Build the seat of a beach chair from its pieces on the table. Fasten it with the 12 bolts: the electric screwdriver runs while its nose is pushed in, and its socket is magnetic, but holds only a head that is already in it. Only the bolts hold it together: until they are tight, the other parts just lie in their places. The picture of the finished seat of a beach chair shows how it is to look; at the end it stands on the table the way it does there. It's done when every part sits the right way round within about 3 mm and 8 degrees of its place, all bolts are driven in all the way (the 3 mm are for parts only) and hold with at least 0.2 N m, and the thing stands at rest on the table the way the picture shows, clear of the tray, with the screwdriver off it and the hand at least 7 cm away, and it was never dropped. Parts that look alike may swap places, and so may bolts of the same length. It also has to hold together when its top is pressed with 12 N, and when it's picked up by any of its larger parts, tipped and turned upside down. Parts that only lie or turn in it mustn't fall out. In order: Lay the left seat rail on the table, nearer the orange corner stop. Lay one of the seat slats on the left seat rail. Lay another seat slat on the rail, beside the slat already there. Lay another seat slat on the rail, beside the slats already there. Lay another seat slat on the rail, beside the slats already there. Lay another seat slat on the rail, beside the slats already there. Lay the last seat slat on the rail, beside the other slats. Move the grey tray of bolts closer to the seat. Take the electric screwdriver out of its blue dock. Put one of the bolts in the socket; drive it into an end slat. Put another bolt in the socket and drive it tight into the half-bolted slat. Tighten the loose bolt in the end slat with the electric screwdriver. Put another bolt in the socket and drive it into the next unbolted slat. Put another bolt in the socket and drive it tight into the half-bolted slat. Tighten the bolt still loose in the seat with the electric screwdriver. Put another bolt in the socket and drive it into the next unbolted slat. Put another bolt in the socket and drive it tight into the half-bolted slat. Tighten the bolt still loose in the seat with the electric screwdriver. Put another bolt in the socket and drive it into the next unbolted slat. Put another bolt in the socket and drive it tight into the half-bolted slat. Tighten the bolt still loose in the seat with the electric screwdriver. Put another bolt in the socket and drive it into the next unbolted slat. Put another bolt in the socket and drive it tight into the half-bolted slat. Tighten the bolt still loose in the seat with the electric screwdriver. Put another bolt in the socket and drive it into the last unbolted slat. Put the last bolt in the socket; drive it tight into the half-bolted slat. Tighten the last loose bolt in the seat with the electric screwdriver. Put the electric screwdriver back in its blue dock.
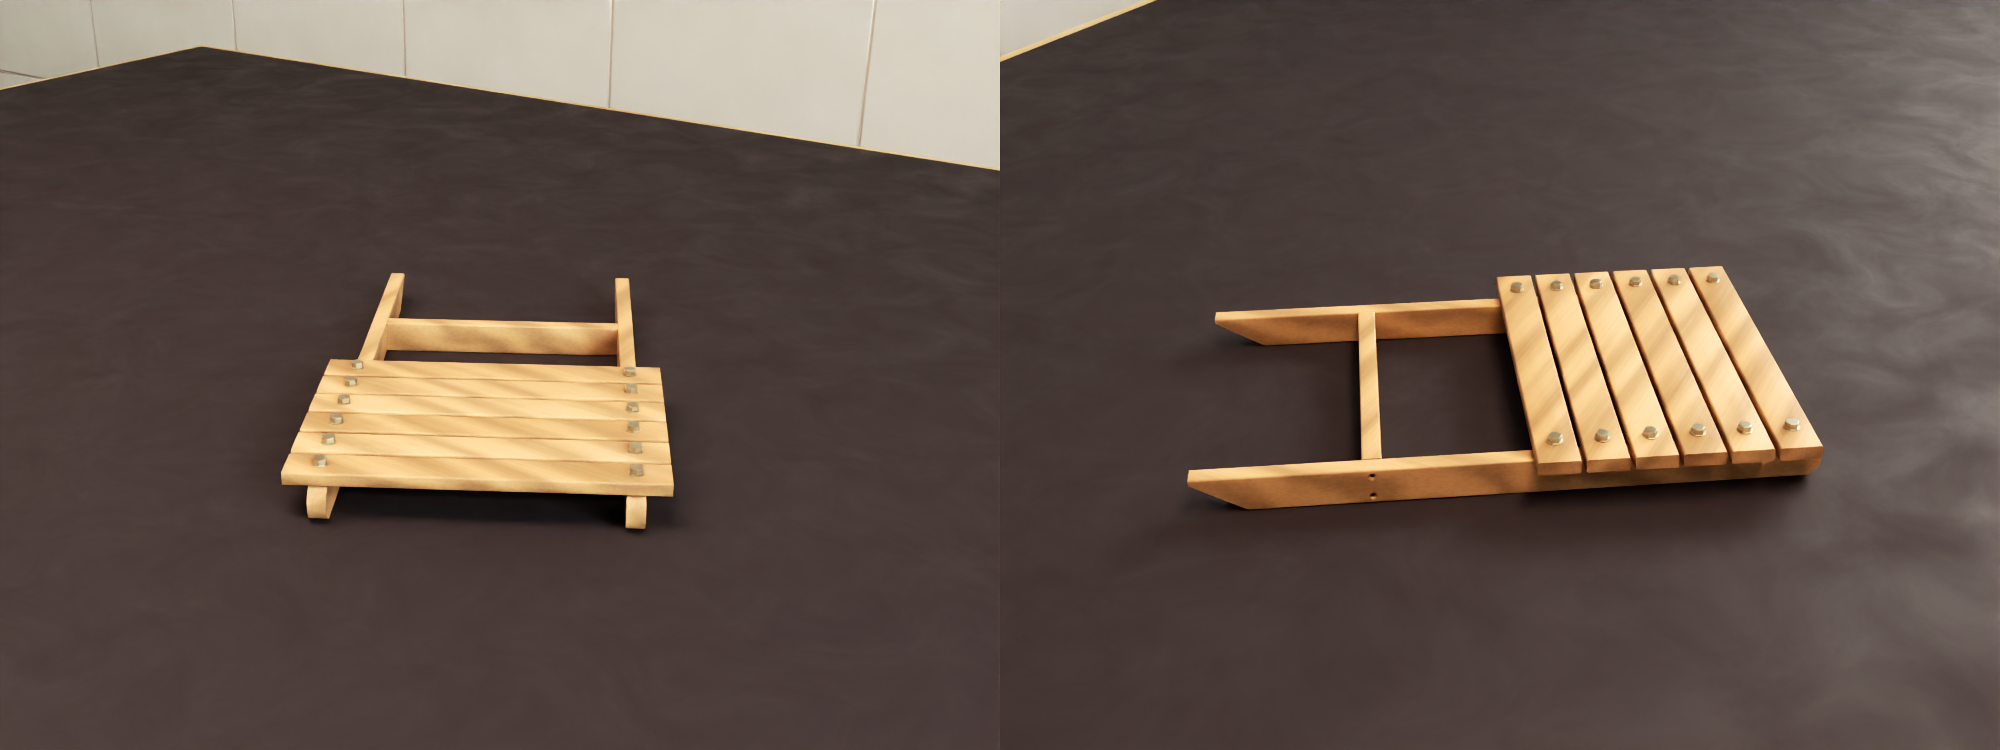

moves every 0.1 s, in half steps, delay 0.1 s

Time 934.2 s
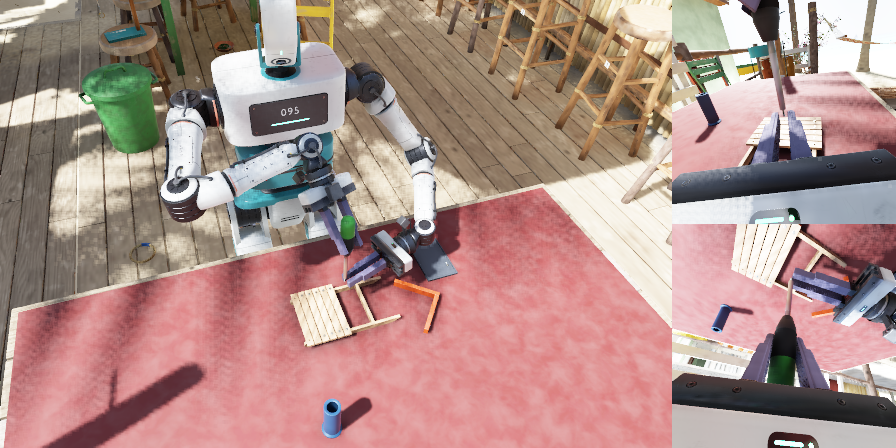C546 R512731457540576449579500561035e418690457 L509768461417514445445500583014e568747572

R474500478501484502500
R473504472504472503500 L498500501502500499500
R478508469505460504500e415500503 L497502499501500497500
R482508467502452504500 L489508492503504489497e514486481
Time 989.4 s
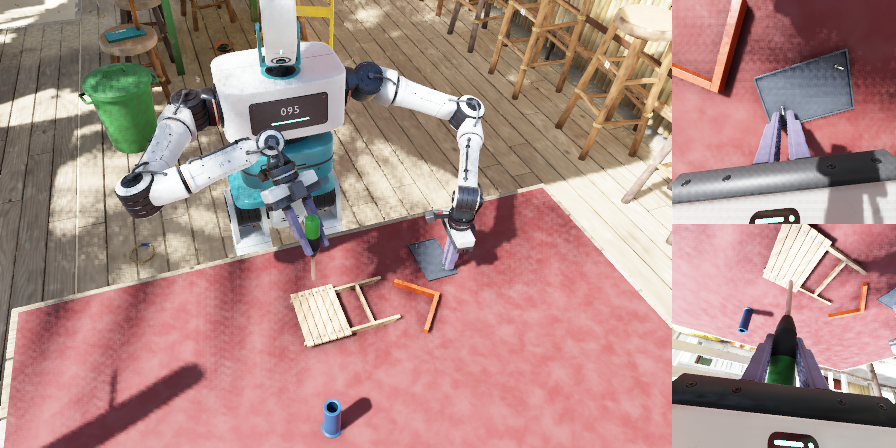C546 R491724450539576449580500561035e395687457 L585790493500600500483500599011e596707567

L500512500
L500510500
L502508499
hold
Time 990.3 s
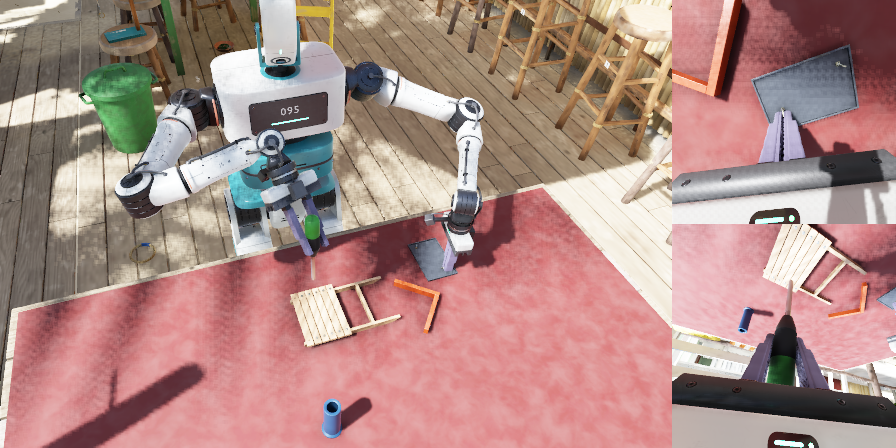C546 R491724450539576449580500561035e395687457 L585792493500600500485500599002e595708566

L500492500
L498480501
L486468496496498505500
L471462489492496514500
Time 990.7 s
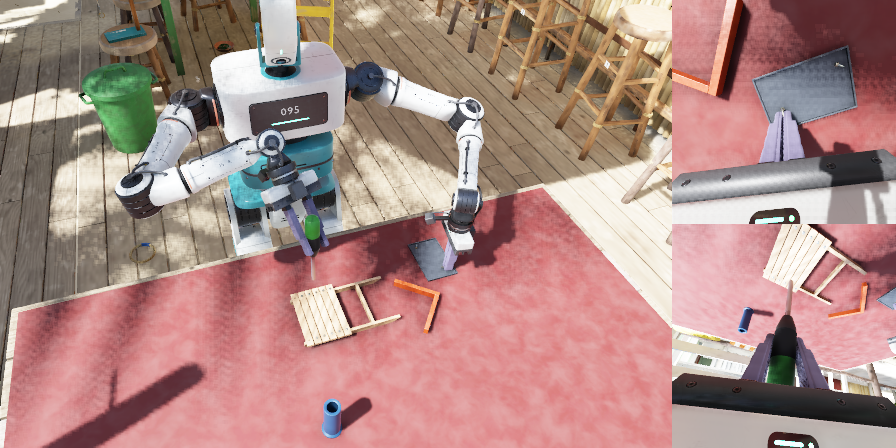C546 R491724450539576449580500561035e395687457 L585790493500600500485500599002e595708566

L445468478486492524500
R504498503 L422478470481488536500
R517500506 L410484465478486542500
R534504511 L404484462477486545500e502500515
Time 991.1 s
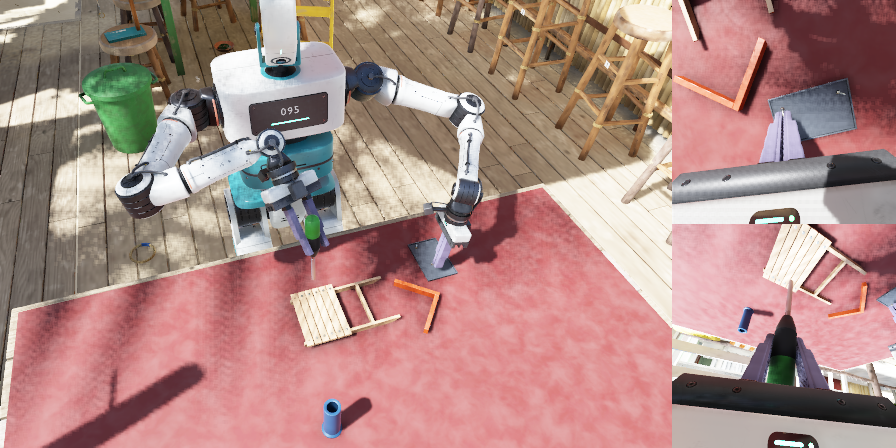C546 R492724450539576449580499561035e396687457 L574783488484598489478507597002e596706569

R550506516 L403482460479486546500
R560506517 L404480459479488546500
R563506520 L404480462479488548500
R561506519 L405480464480488547500
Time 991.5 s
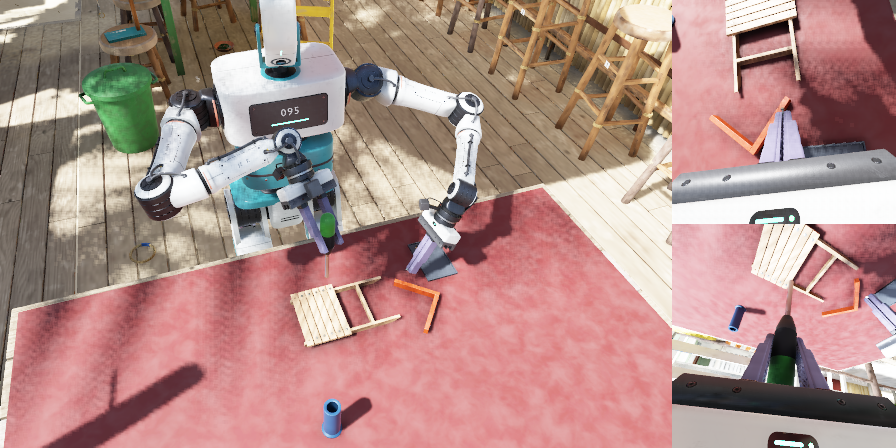C546 R502725453539577449580500560035e408687456 L553780479455584471465513593002e596708572

R545504516 L406478465481490549500
R529502511500498500500 L406478465481490549500
R515500506e514492501 L409476463483490548500
R503500501500500500500 L410476465486492549500e462570493
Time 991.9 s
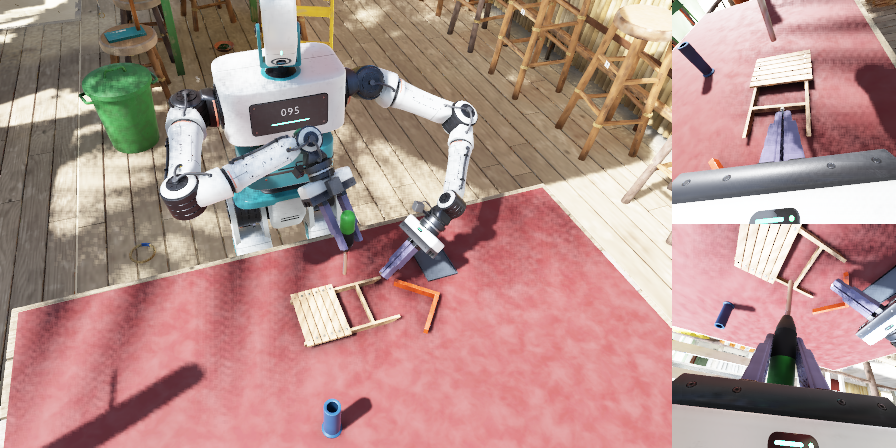C546 R512727457539577449579500561035e419688457 L533775471432558455453512587002e592717572

L414476468486494549500
L419476469486496544500
L437484477489496534500
L462486485494498522500
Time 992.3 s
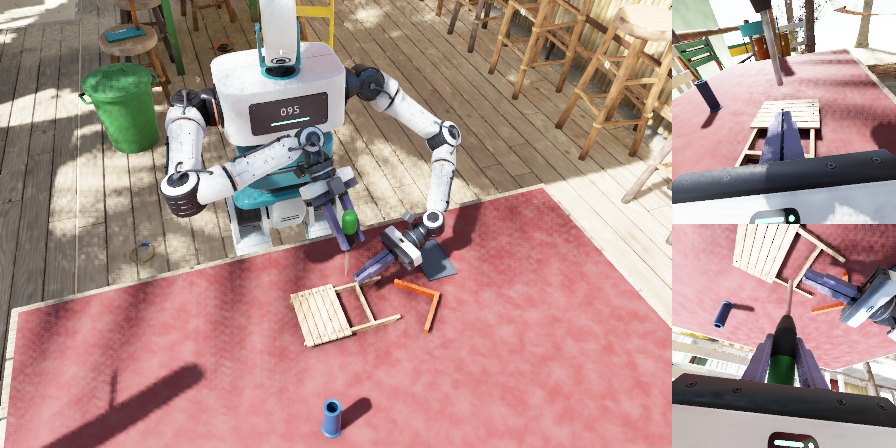C546 R513727457539577449579500561035e419686457 L514770464419525447446503584002e582733570

R501496502 L481492494497500511500
hold
hold
hold
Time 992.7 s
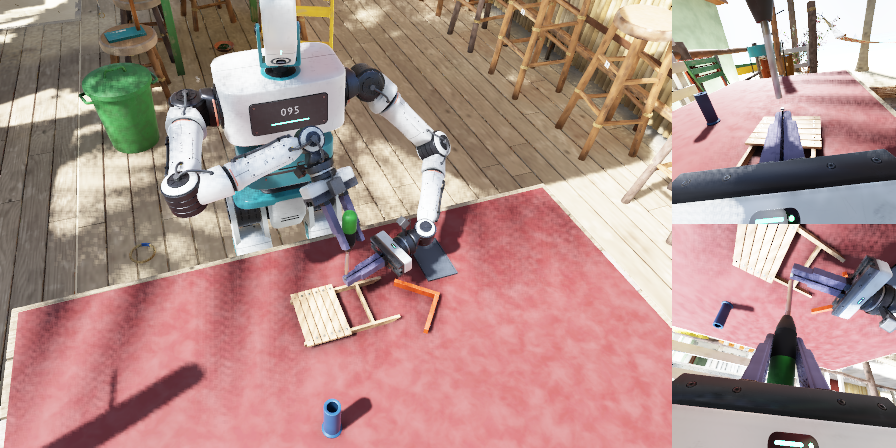C546 R513727457539577449579500561035e419686457 L509769461417514446445500584002e577739569

hold
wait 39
R498502501
R498506501
R496510502
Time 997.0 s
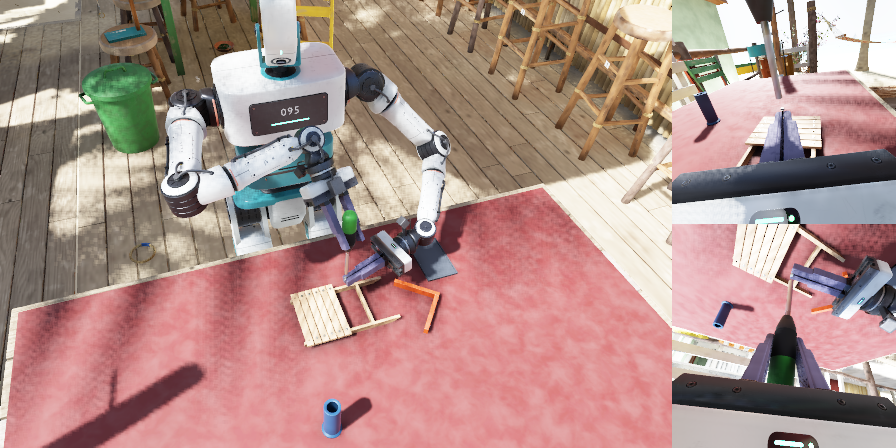C546 R513727457539577449579500561035e419686457 L509769461417515446445500584002e577739569

R497514504
R499514503
R498510501 L500498500
R498506501
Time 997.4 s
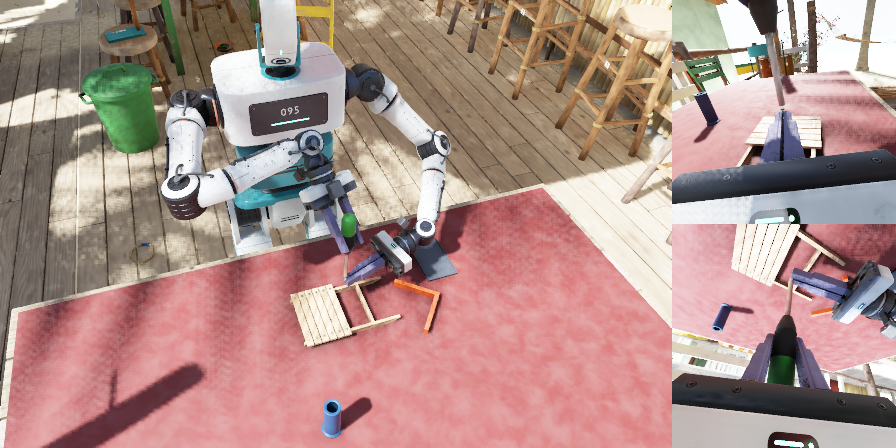C546 R512730457539577449579500561035e419688457 L509769461417515446445500584002e577739569

R498504501
R500504500
R500502500501498502500
R501502502501488502500 L500498500498506501500
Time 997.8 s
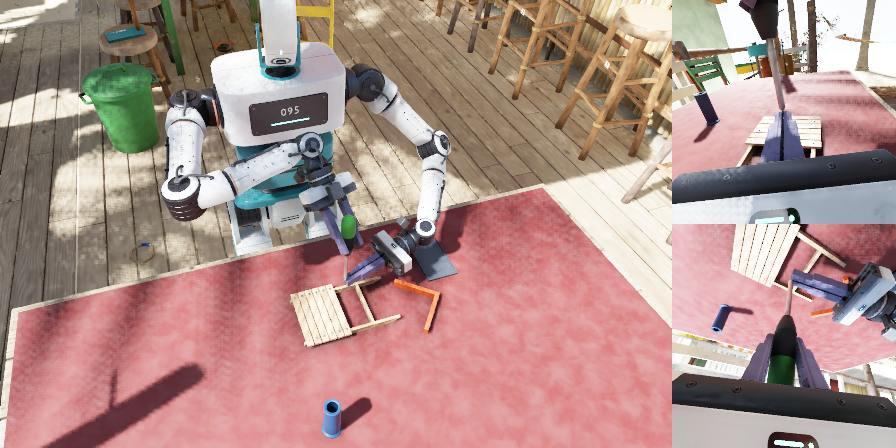C546 R512731457539576449579500561035e419689457 L509769462417515446445500584002e577739569

R502500504500478500500 L500498500498512501500
R502502504500472500500 L500498500501518502500
R503500505500468500500 L500498500501522502500
R503500505501468502500 L500498500500524500500
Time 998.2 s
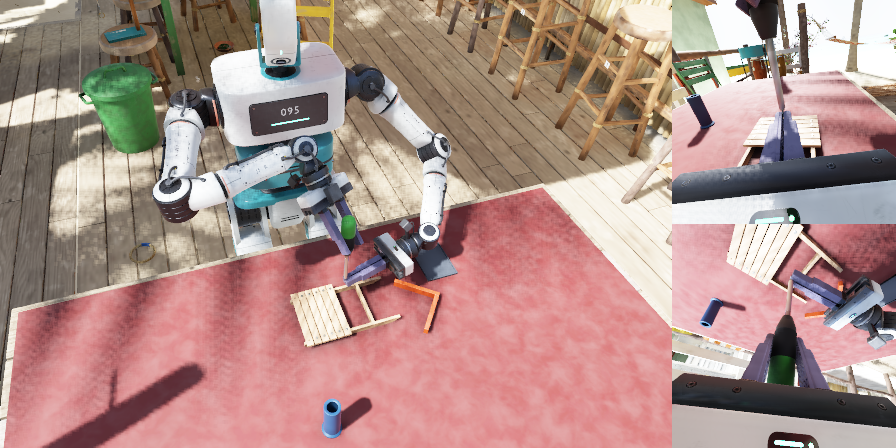C546 R513731458546576455570500572035e413690456 L509769461413515453453500588002e577739565

R504500507501468502500 L500498500500524500500
R504500507501468502500 L500498500500524500500
R503500505501466502500 L500498500500524500500
R501500506501466502500 L499500498500524500500
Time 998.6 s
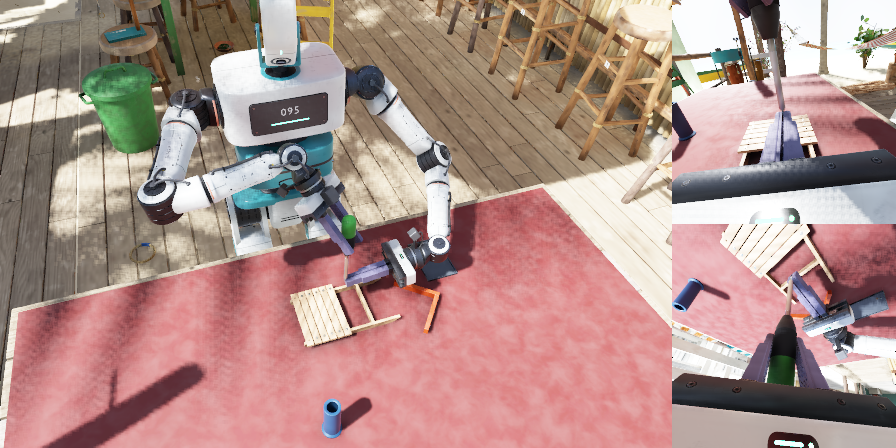C546 R514731459556576467550500587035e405691456 L509769461405514471470500595001e575738553

R501500506501468502500 L499500498498524501500
R501500506501468502500 L500500500500524500500
R501498506502468499500 L501500502499524498500
R498498505502476499500 L500500500499522498500
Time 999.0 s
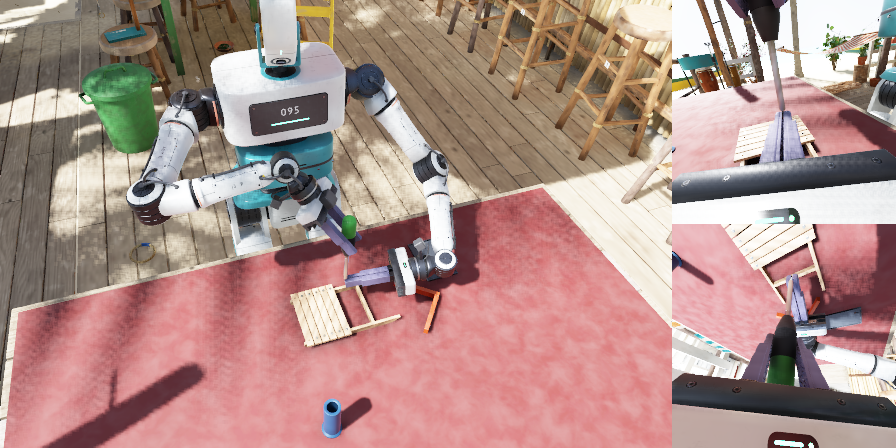C546 R514732461562577483526501596035e399692456 L509769461402514489489500599002e570736540

R499498503500486500500 L500500500500518500500
R502498504500492500500 L500500500500510500500
hold
hold
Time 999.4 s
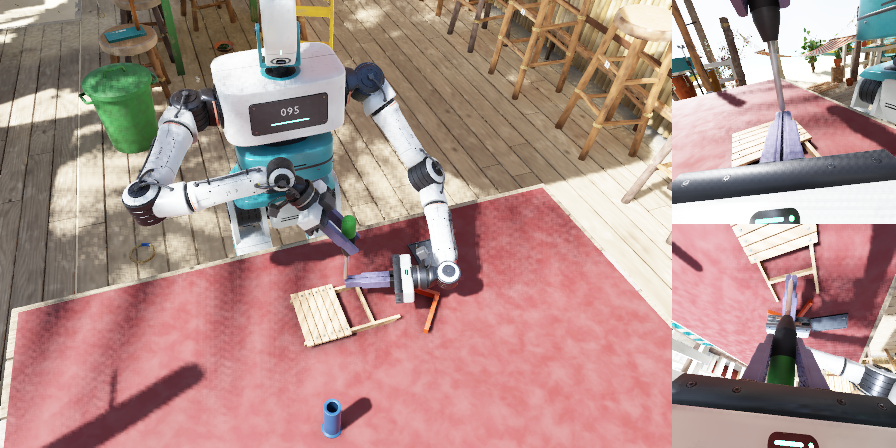C546 R514732461564577491513500599035e397693457 L509769461401514502502500600001e566734530

L500500500500500500500
hold
R498498501
hold
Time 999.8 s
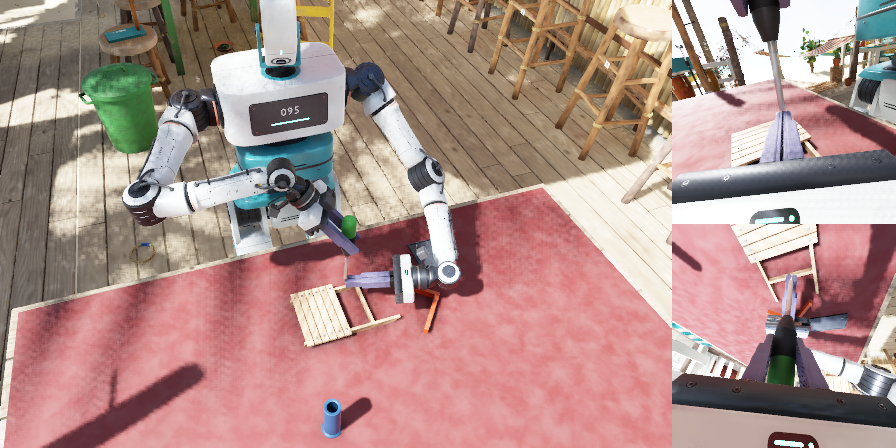C546 R514732461564577491513500599035e397693457 L509769461401514503503500600001e565733529

hold
hold
hold
hold
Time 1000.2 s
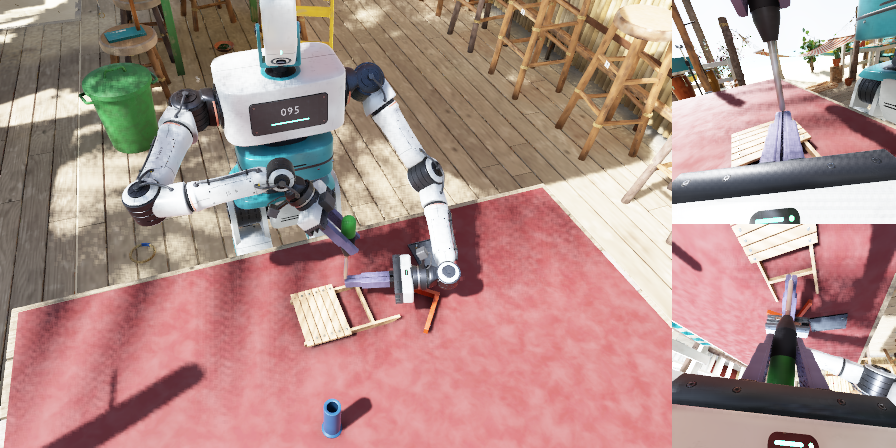C546 R514732461564576491513500599035e397693457 L509769461401514503503501600001e565734530

L500500500500500500514
L500500500500500500513
hold
hold
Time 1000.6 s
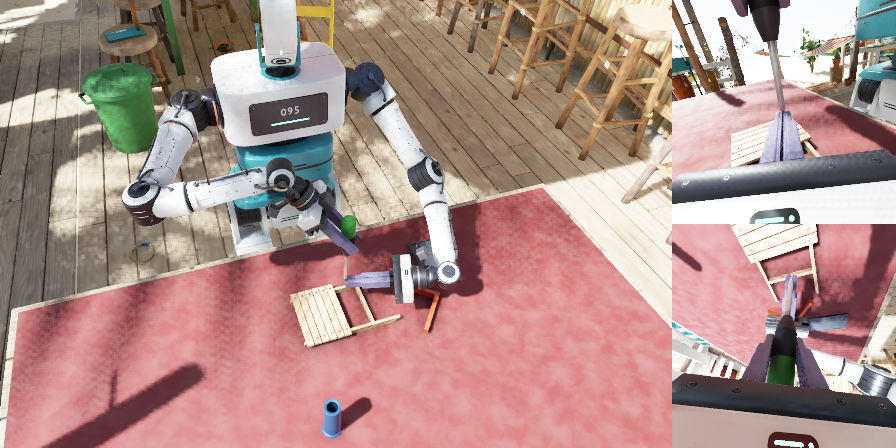C546 R514732461564576491513500599035e397693457 L509769461401514503503500600005e565734529

R500498500
hold
R497498499
R491498500
R480500502
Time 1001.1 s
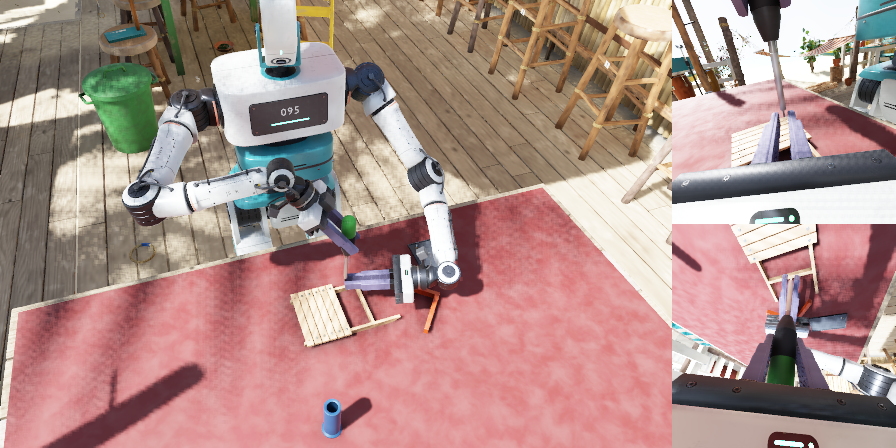C546 R514732461564576491513500599035e397693457 L509769461401514503503501600014e565733529

R462502501500506500500
R445504500500510500500e448494510 L498500501502500499500
R431510499500516500500 L497502499501500497500e504496500
R423518497500520500500 L490506494501498490497
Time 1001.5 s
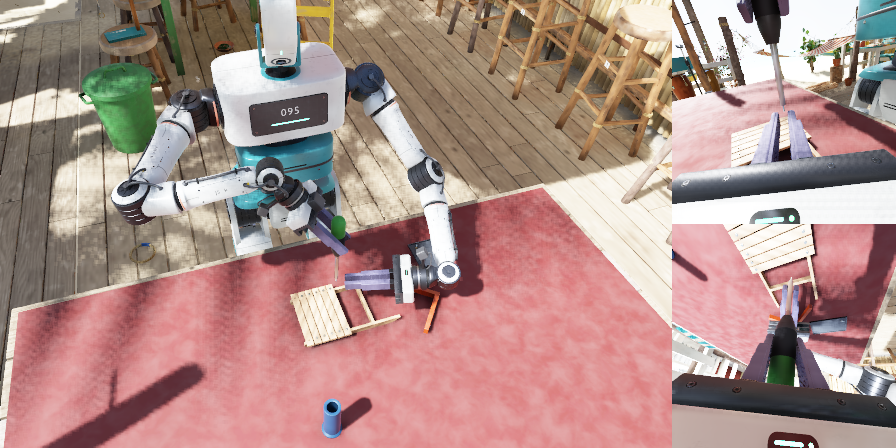C546 R506733461564576489517500598035e389693458 L509769461401514503503500600014e566734530

R421528498501516502500 L473510485504492477500
R426536498501510502500 L455522477508486464490
R434538500500506500500 L442530466509478450500
R444542501 L433534457507470442500
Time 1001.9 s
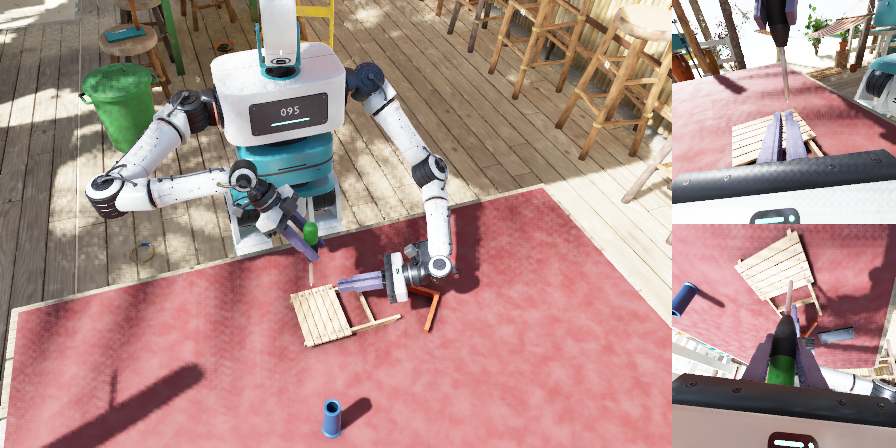C546 R490739460562576481529500596035e373694464 L503771458405530498497496600000e569732532

R457538501 L433532457503468443500
R472532499501500502500 L439530460500470454500
R488520500 L453532469500478470500
R497512499 L467534482500488484500
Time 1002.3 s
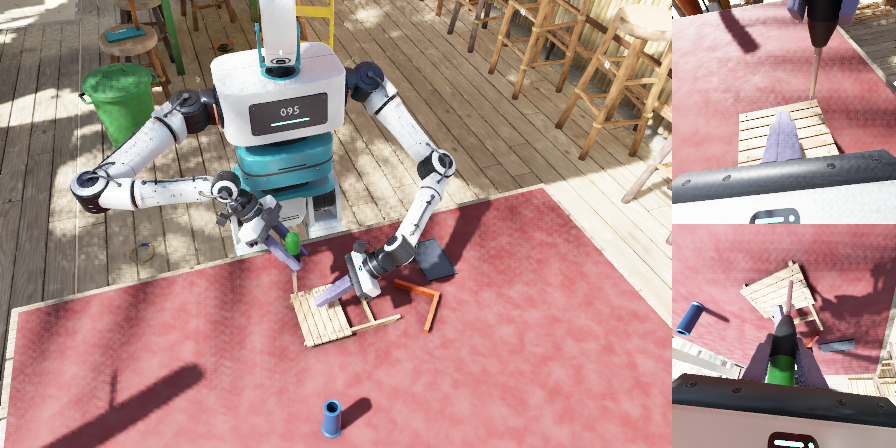C546 R480747460562576481530500595035e363697471 L489778449427565482474498597000e571726528

R500504500 L481532490499494494500
L489528497e490504494
L498522501
L501516502
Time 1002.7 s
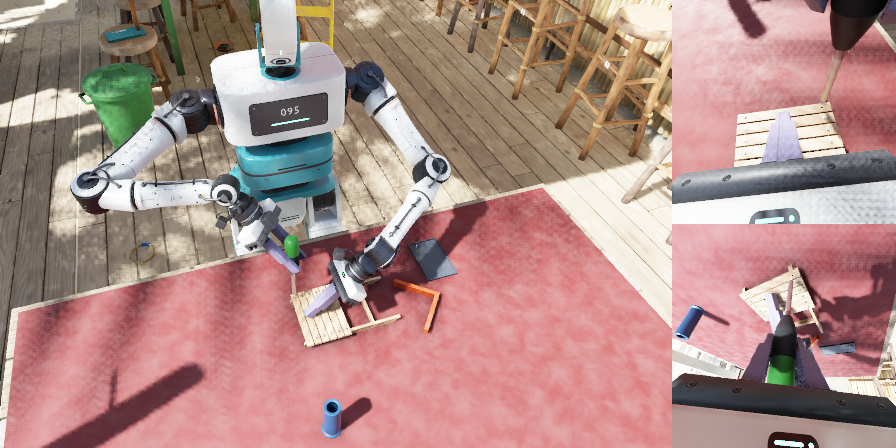C546 R480749460561577481530500595035e362698471 L483785446432570478468500595000e568726524

L503520505
L504522507
hold
hold
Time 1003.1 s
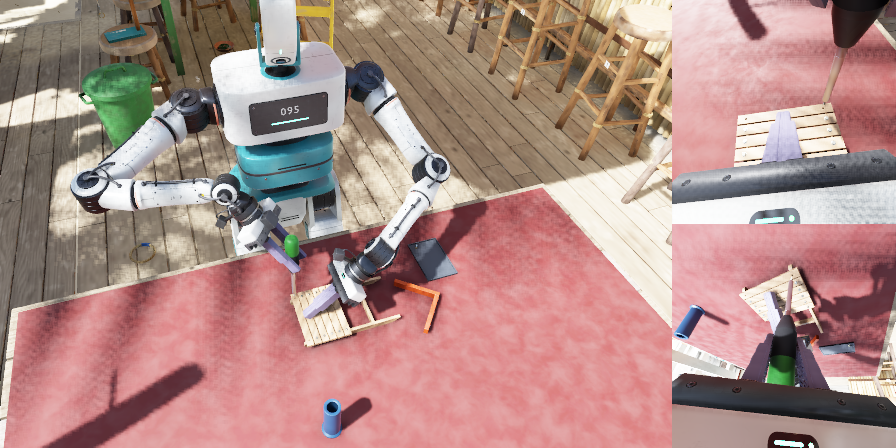C546 R480749460561577481530500595035e362698471 L483785446432569476468501595000e568727525

hold
hold
hold
hold
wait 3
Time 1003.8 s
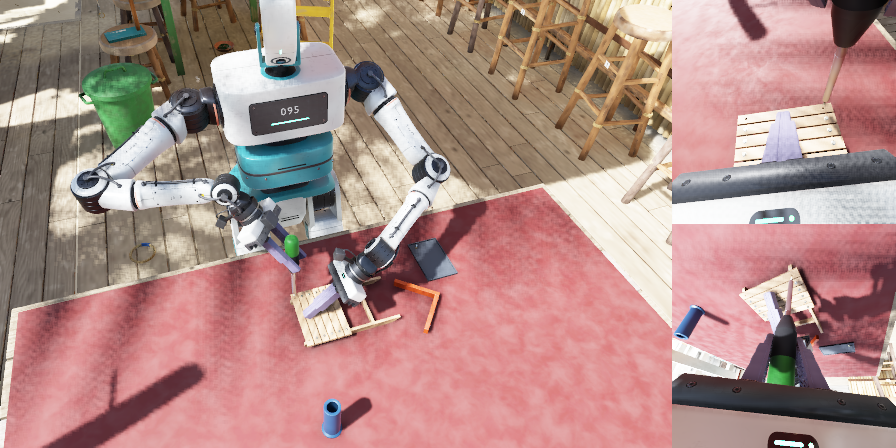C546 R480749460561577481530500595035e362698471 L483785446431569476468501595000e568727525

hold
hold
hold
hold
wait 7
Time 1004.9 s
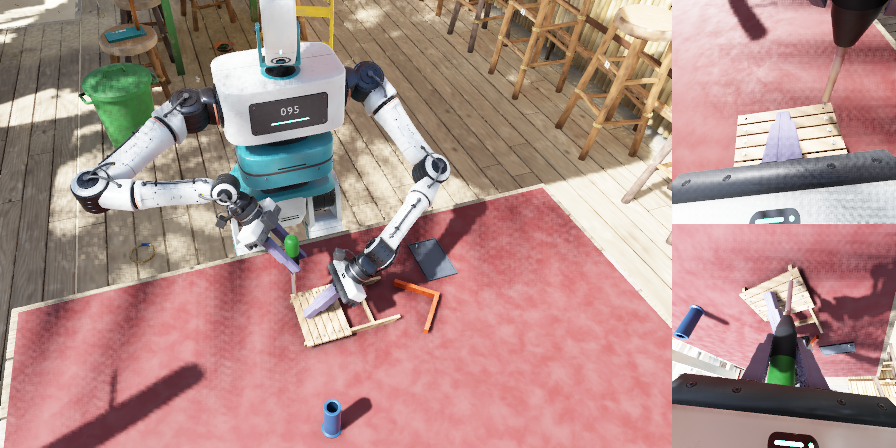C546 R480749460561577481530500595035e362698471 L483785446431569476468501595000e568727525

hold
hold
hold
R500502500
R500508500
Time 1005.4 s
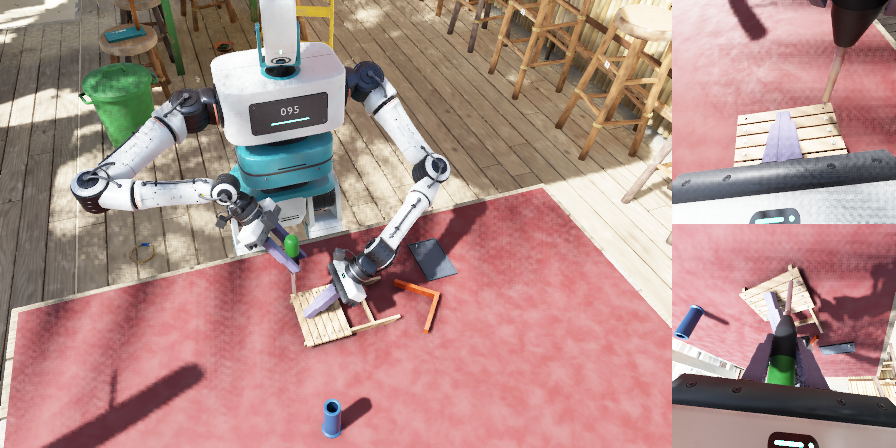C546 R480749460561577481530500595035e362698471 L483785446431569476468501595000e568727525

R502510499
R502510499
R502508499
hold
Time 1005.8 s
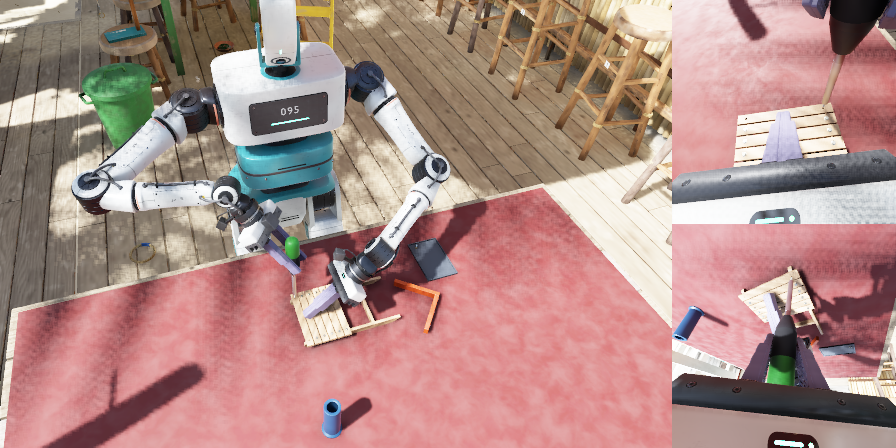C546 R480751460561577481530500595035e363699471 L483785446431569476468501595000e568727525

R499502498
R499504498
hold
R499502498
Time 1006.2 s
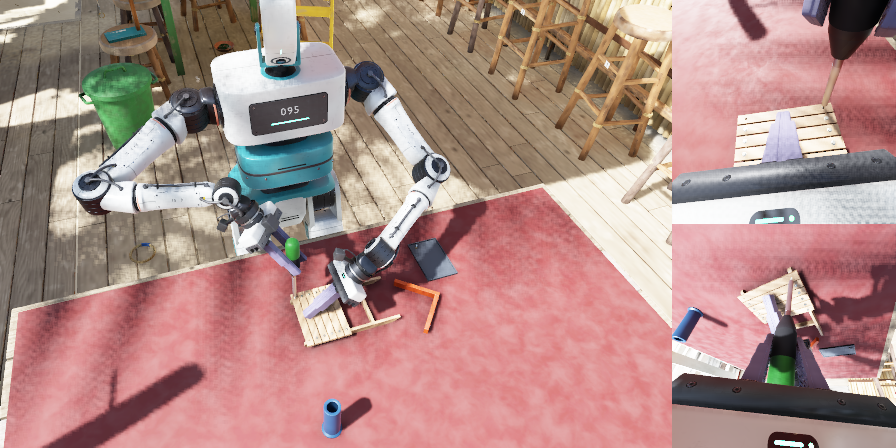C546 R480752460561577481530500595035e363700471 L483785446431569476468501595000e568727525

hold
hold
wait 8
R502500499
R502502499
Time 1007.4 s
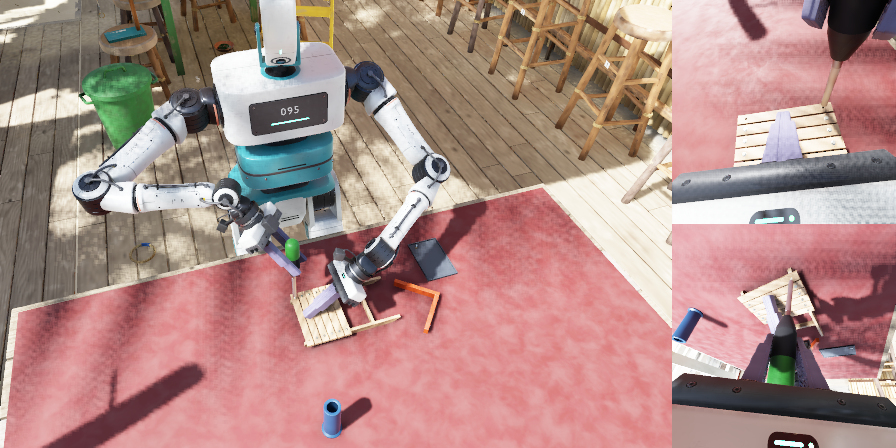C546 R480752460561577481530500595035e363700471 L483785446431569476468501595000e568727525

R500504500
R500504500
R500504500
hold
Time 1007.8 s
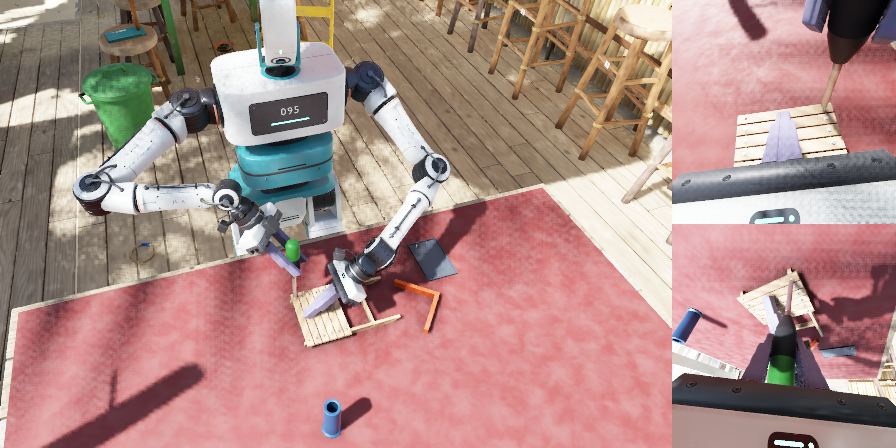C546 R480753460561577481530500595035e363700471 L483785446431569476468501595000e568727525

R500502500
R499502498
hold
hold
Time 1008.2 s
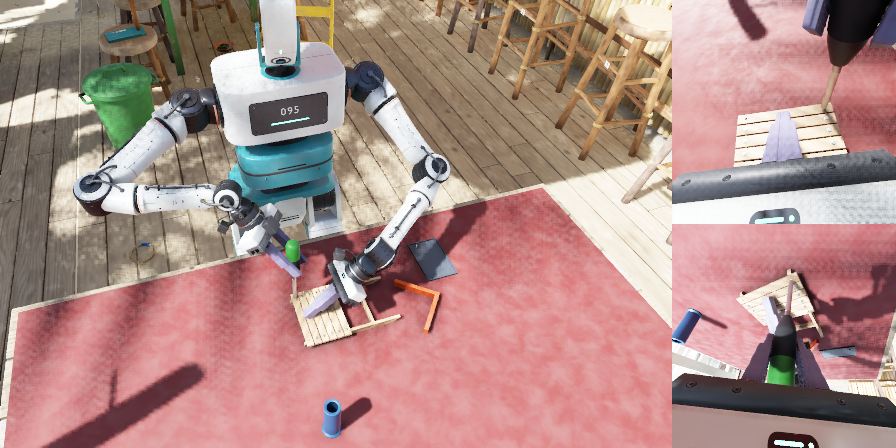C546 R480754460561577480530500595035e363701471 L483785446431569476468501595000e568727525

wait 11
R500504500
R500506500
R502508499
hold
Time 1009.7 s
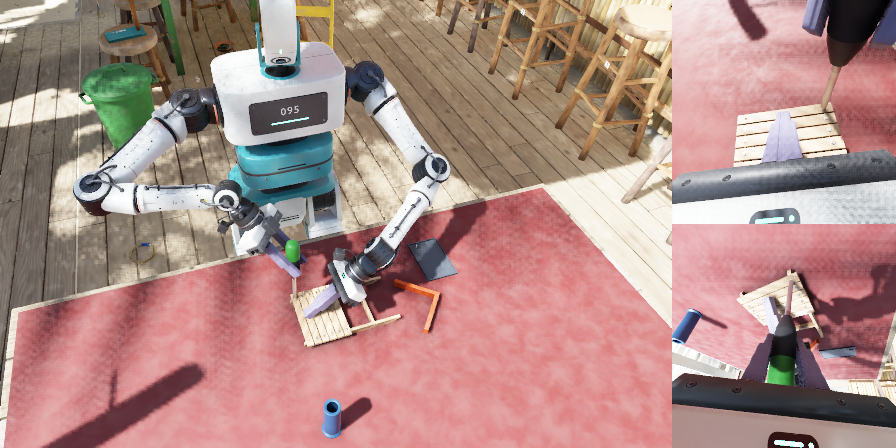C546 R480754460561577480530500595035e363701471 L483785446431569476468501595000e568727525

R499508498
R499508498
hold
R502508499
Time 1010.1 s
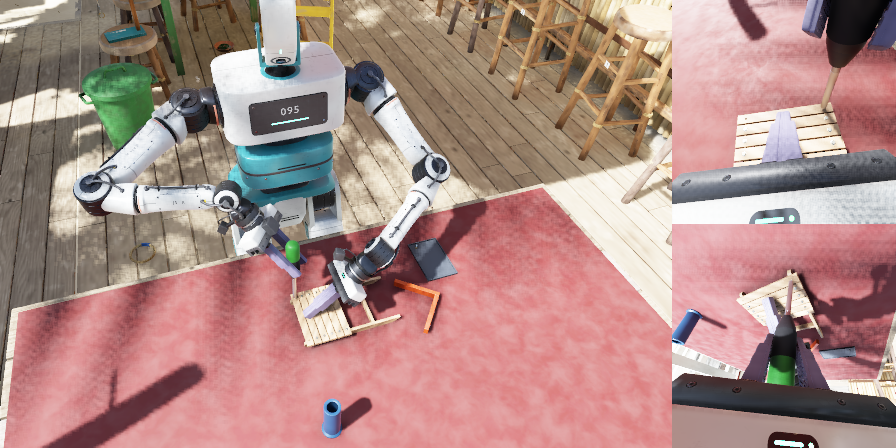C546 R480754460561577480530500595035e363701471 L483785446431569476468501595000e568727525

R502510499
hold
R499510498
hold
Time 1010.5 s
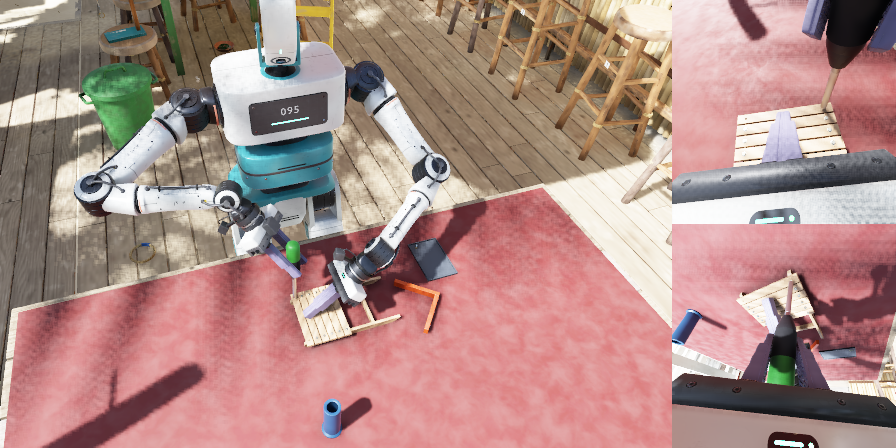C546 R480754460561577480530501595035e363701471 L483785446431569476468501595000e568727525

hold
hold
hold
hold
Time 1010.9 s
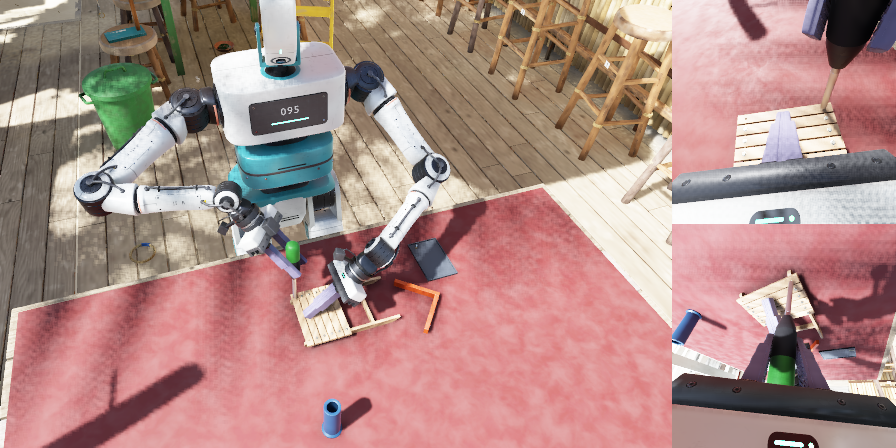C546 R480755460561577480530500595035e363701471 L483785446431569476468501595000e568727525

hold
hold
hold
hold
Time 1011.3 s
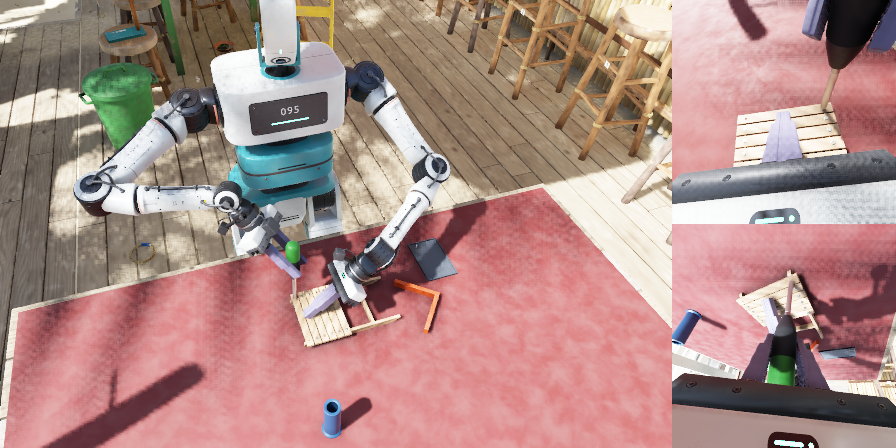C546 R480755460561577480530500595035e363701471 L483785446431569476468501595000e568727525

hold
R502506499
R502502499
R500498500
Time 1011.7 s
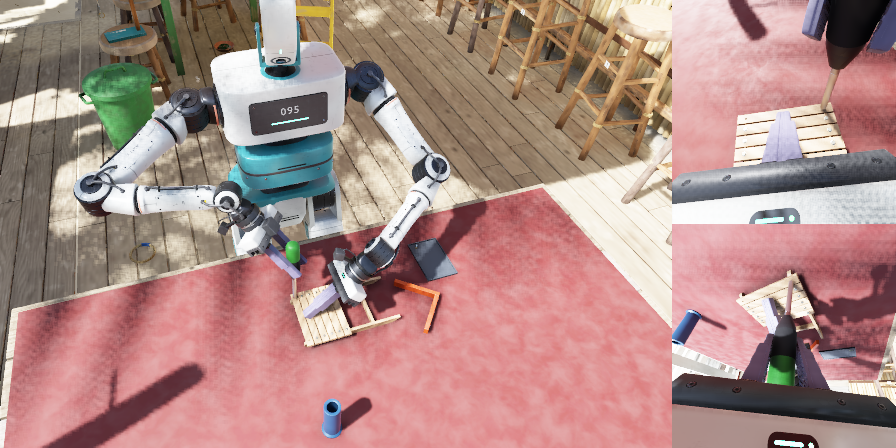C546 R480755460561577480530500595035e363701471 L483785446431569476468501595000e568727525

hold
hold
hold
hold
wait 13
